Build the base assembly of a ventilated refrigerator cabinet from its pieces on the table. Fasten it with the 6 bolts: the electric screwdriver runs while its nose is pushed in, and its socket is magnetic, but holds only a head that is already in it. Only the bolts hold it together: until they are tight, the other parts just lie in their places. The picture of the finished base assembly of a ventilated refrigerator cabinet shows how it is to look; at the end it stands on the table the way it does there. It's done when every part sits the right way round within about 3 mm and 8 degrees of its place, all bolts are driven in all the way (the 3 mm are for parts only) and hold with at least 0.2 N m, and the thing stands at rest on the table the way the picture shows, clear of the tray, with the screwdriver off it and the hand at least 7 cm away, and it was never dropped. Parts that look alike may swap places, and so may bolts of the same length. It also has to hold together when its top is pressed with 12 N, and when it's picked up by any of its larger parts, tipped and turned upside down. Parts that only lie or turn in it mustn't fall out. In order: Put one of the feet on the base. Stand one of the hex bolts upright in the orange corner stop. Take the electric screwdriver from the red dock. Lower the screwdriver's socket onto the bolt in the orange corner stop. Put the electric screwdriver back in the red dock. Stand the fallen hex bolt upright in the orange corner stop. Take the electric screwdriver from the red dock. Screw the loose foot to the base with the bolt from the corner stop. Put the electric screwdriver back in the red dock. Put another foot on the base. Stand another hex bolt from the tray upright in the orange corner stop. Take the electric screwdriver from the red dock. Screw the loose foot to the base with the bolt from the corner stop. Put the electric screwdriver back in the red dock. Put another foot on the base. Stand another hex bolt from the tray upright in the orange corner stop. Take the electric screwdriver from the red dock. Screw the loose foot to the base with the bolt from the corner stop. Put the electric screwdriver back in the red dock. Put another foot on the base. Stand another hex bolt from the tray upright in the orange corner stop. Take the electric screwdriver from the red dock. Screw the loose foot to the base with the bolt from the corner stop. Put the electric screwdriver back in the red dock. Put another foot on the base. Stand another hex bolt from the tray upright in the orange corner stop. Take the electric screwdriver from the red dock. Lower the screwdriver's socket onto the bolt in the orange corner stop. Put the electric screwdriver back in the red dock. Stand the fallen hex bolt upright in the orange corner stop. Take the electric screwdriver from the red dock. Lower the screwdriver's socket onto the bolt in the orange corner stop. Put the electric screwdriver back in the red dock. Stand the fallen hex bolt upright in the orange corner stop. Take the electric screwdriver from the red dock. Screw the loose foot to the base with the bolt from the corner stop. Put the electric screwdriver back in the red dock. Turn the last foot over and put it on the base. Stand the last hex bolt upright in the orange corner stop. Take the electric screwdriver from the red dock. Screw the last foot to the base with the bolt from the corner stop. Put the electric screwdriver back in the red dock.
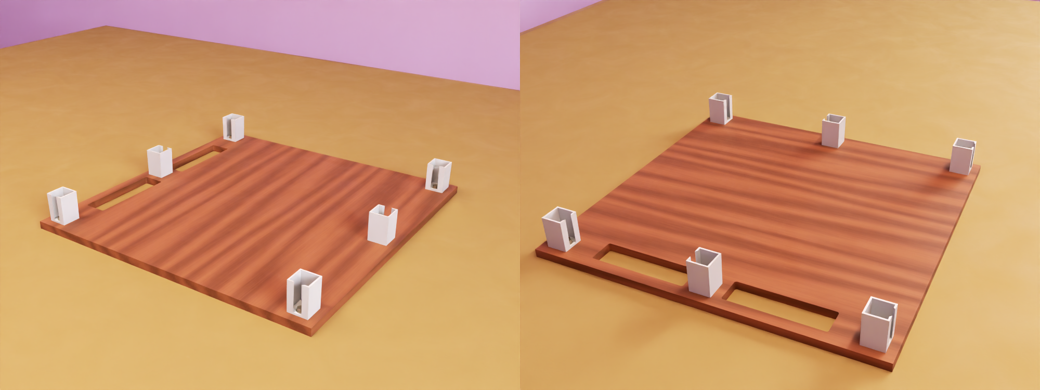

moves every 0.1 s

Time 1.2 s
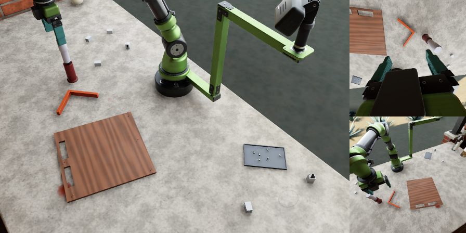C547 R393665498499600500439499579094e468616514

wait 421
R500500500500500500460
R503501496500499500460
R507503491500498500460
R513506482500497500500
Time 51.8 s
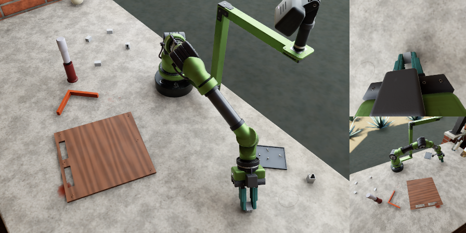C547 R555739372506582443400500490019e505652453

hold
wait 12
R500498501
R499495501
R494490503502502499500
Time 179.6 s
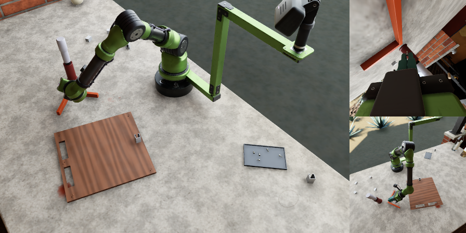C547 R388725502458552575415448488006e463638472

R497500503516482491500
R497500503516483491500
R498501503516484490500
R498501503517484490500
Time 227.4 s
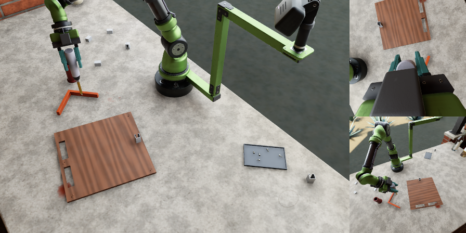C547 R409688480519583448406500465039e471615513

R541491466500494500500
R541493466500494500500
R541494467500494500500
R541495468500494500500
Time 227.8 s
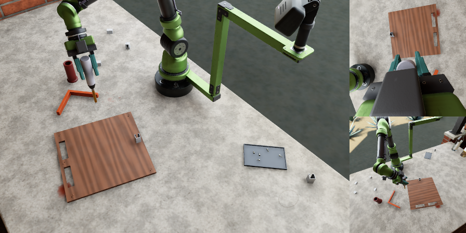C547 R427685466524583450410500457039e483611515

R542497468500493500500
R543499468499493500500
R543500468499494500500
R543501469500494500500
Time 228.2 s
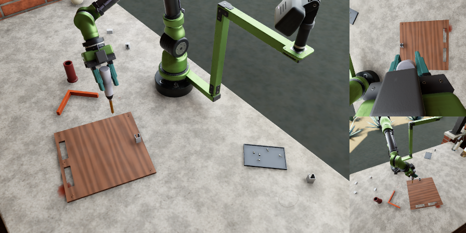C547 R445684452528583452414499448039e491610518

R541503470500493500500
R538506473499494499500
R532508478499495499500
R523510485
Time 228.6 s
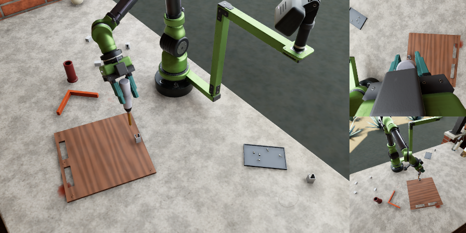C547 R462687440533583454419499441039e493610517

R514511491500498500500
R506509496
R501506499
hold
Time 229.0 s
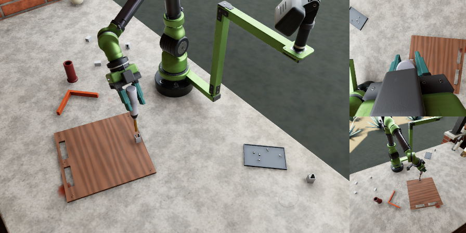C547 R466691437534583455421499439039e492610516

hold
hold
hold
hold
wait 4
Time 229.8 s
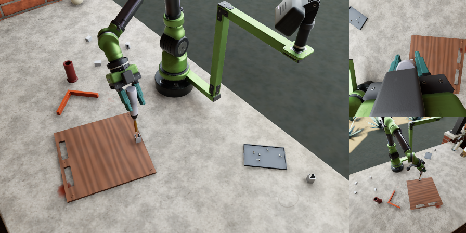C547 R466692437534583455421499439039e492610516

hold
hold
hold
hold
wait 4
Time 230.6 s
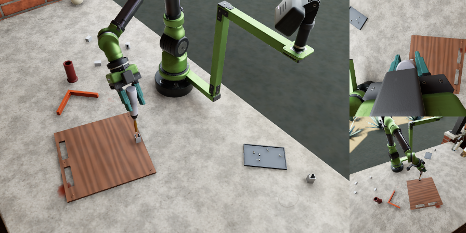C547 R466692437534583455421499439039e492610516

hold
hold
hold
hold
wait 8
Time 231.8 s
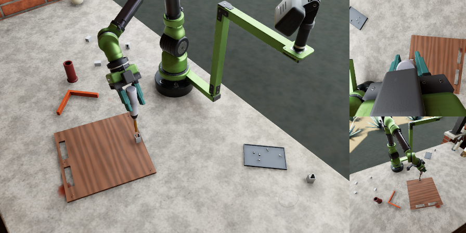C547 R466692437534583455421499439039e492610516

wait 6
R500500500
R500502500
R500505500
R501508501
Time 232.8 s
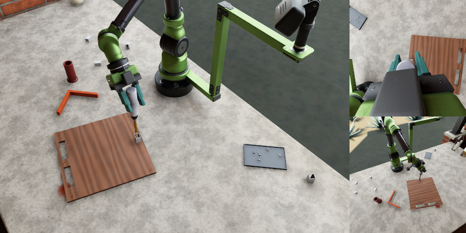C547 R466693437534583455421499439039e492610516

R501511501
R500513500
R500513500
R500511500
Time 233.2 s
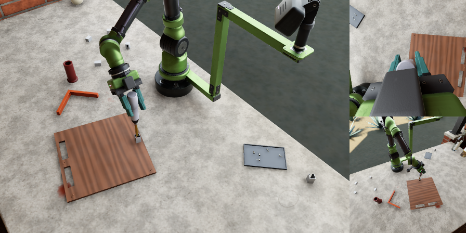C547 R466698437534583455421499439039e490611513

R500508500
R500506500
R500505500
R500504500
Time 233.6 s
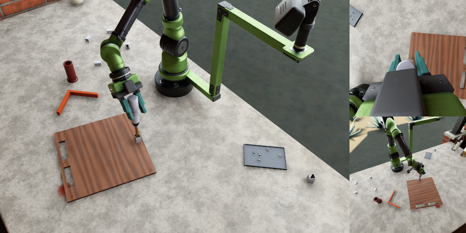C547 R466702437534583455421499439039e489611512

R500503500
hold
R500501501
hold
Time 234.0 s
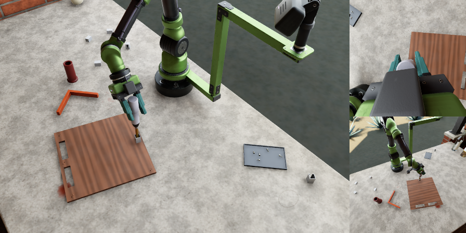C547 R466703437534583455421499439039e488611512

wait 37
R500501500
R500502500
R499503500
R499504500
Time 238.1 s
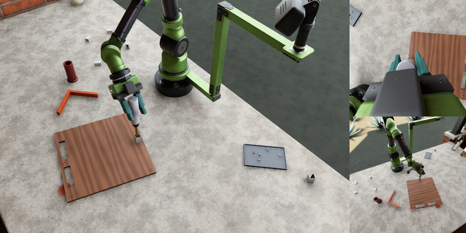C547 R466703437534583455421500439039e488611511

R500504500
R500504500
hold
hold
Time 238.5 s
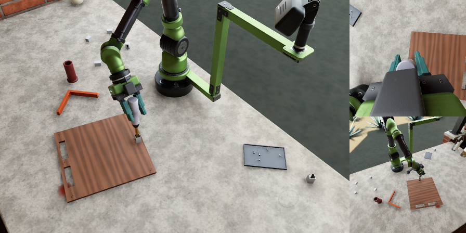C547 R466704437534582455420500439039e488611511

R500503500
R500504500
hold
hold
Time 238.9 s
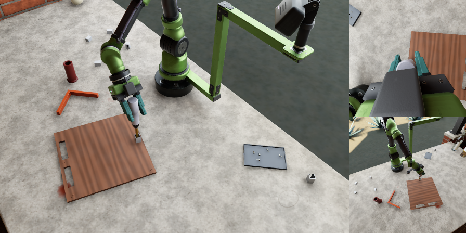C547 R466704437534582455420500439039e488611511

hold
R500504500
hold
hold
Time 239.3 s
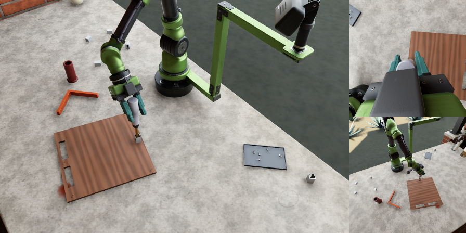C547 R466704437534583455420500439039e488611511

hold
hold
R500504500
hold
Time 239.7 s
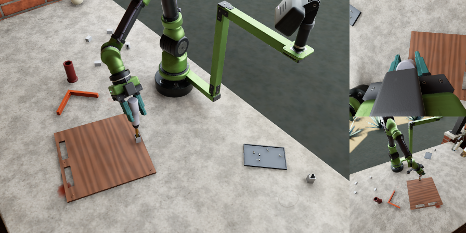C547 R466704437534583455420500439039e487611511

hold
hold
R500504500
hold
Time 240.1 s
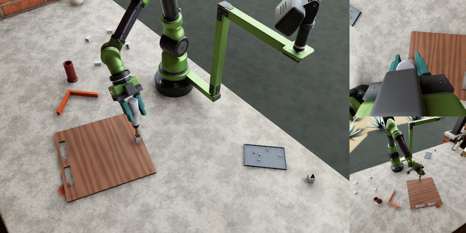C547 R466704437534583455420500439039e487611511

hold
hold
hold
hold
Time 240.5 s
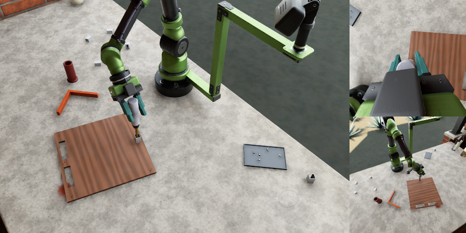C547 R466704437534583455420500439039e487611511

hold
hold
hold
hold
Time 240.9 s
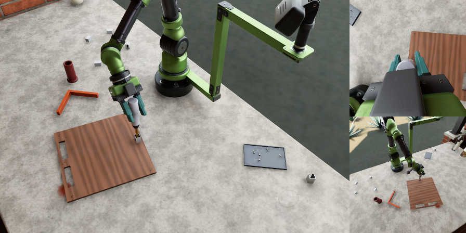C547 R466705437534582455421500439039e487611511

hold
hold
hold
hold
R500500500
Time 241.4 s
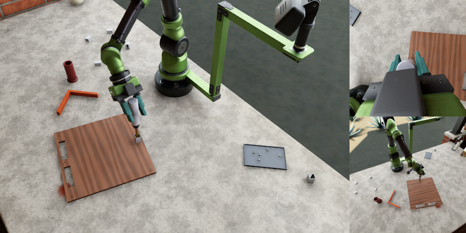C547 R466704437534582455420500439039e487611511

R500499499
R500499497502500500500
R500500494505500500500
R500502491508500500500
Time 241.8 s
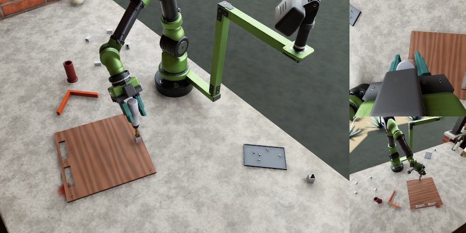C547 R466704435534585460421503439039e487612510

R500502488509500500500
R500503487510500500500
R500503487509500500500
R500503488508500500500
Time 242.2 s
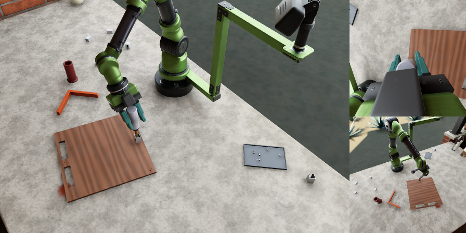C547 R466705430534590474421513441039e483614502

R500502489507500500500
R500502490506501500500
R500501492504501500500
R500501493503500500500
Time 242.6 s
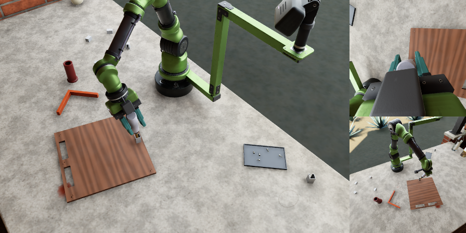C547 R466706426534592482420518443039e481616496

R500501495503500500500
R500500496502500500500
hold
hold
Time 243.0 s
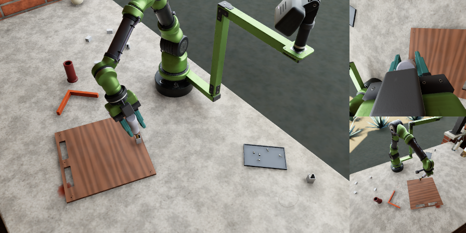C547 R466706425535592483420520443039e480617494

R499500500
hold
R499499499
R499498499
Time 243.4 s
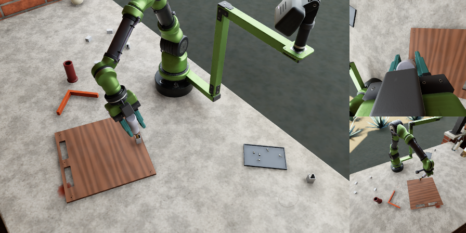C547 R466706425535592484420520443039e480617494

R499497500
R500496500500499501500
R500495500
hold
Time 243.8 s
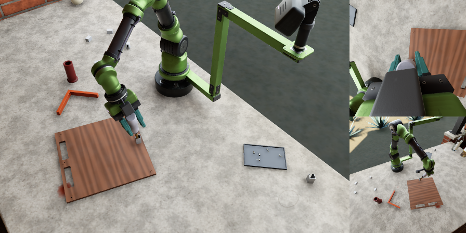C547 R466705425534593484420520443039e480617494

hold
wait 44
R500498500
R499495499
R499490497
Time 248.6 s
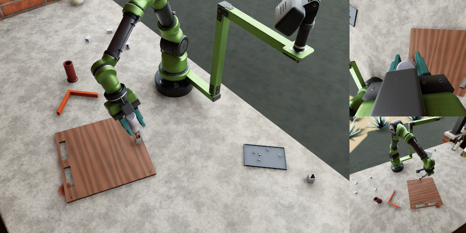C547 R466704425535593484420520443039e480617495

R499485495
R498480496499500501500
R495478498499501501500
R488477505499503501500
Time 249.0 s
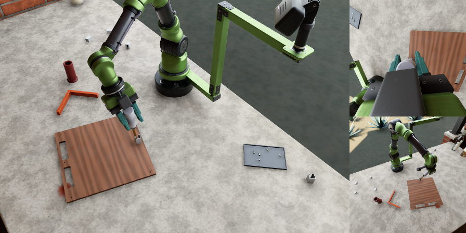C547 R464695423533593483420519443039e481616496

R481478514499505501500
R474480523498508501500
R468482531498509501500
R464483535497510502500
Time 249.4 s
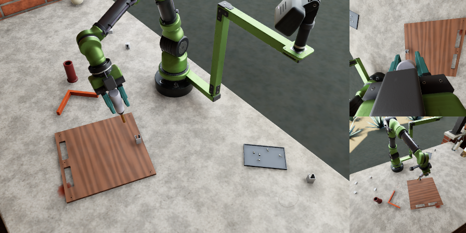C547 R452687435529592476413515453039e483613504

R463484537497510502500
R463486537497510502500
R463487538497510501500
R464488539497510501500
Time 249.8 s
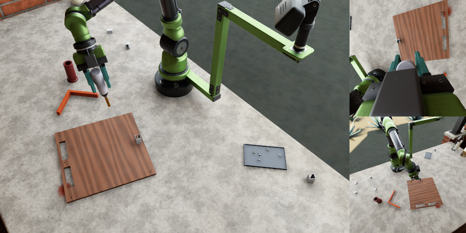C547 R436681451523592467406511466039e485611512

R464490540496510502500
R465491540496510502500
R466492541497510502500
R466493541497509502500
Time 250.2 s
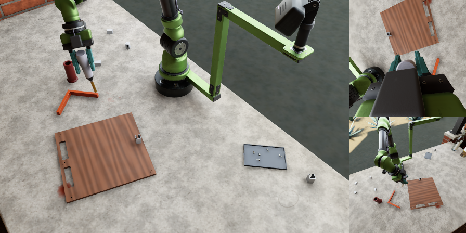C547 R420677469514590459402507480039e485611516

R466493541496509501500
R466494542496510501500
R467495543497510502500
R468496543497510502500
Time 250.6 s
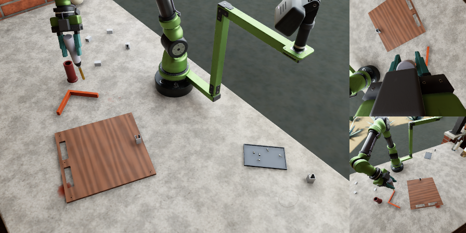C547 R406675487506588452400504494039e480612516

R469498544497510502500
R469500545497510502500e477507500
R469501546497510502500
R471502545497509502500
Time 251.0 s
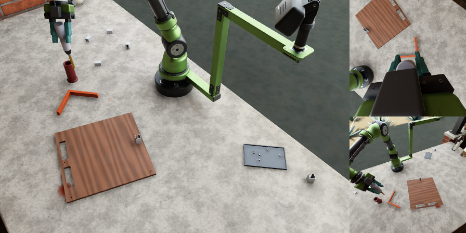C547 R392675507497585447400502509039e470615517

R473504545497509502500
R477506539497508502500
R481508532498507502500
R487508521499505501500
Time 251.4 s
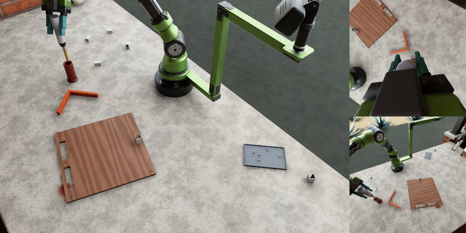C547 R383678523489583445402500520039e459620522

R493506512
R498503505500501500500
hold
hold
hold
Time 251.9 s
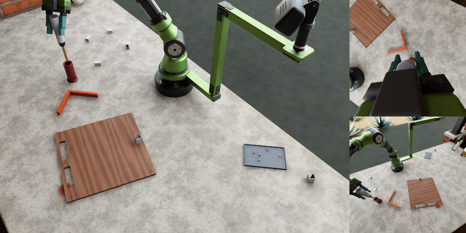C547 R382680525488583445402500521039e457621523

R500500500
hold
hold
R500499500
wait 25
R500501500
R500504500
R500510499
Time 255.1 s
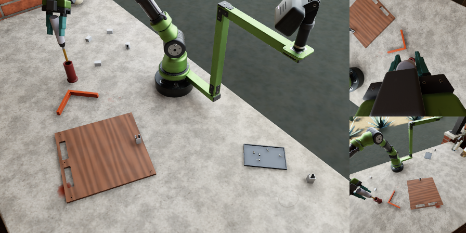C547 R382681525488582445402500521039e457621523

R500517499
R500524499
R500528500
R500528501
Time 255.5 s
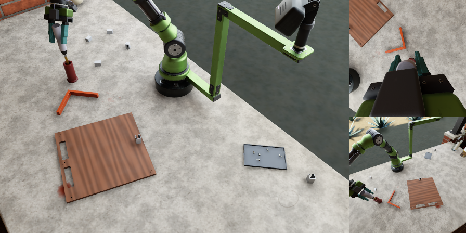C547 R381691524488582445402500521039e455622522

R500526501
R500521501
R501516500
R500511500
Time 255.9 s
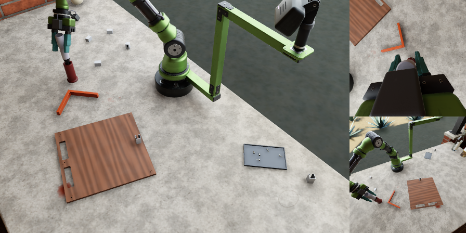C547 R382701525488582445402500521039e452624522

R500509500e495503497
R500507500
R500504500
R500502500
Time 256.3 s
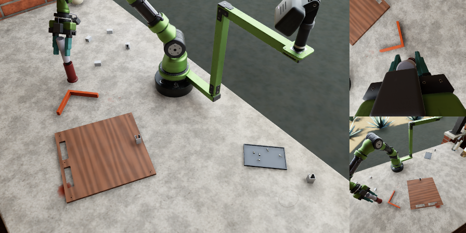C547 R381704525488582445402500521039e450625522

hold
hold
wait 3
R500500500499500500523
hold
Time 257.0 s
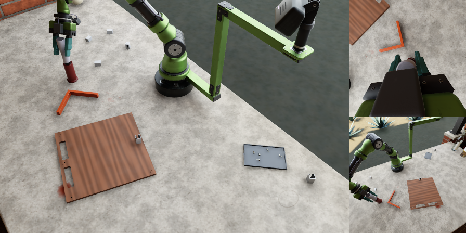C547 R381705525488582445402500521039e450625522

R500500500500500500500
hold
hold
hold
hold
hold
R500500500
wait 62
R500499501
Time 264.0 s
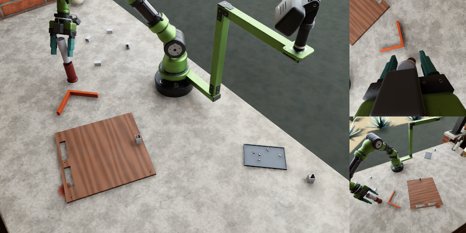C547 R381705525488582445402500521062e450625522

R501498505
R502496511
R504492518
R506489523500500500476
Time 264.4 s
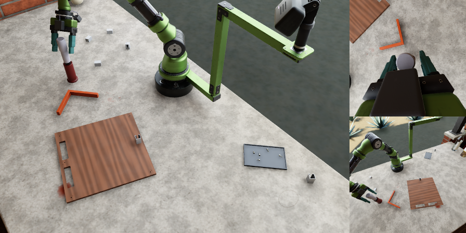C547 R382703529488582445402500521062e451625524

R510487527501502500500
R516486527502505499500
R524484522503509499500
R531483516505513498500
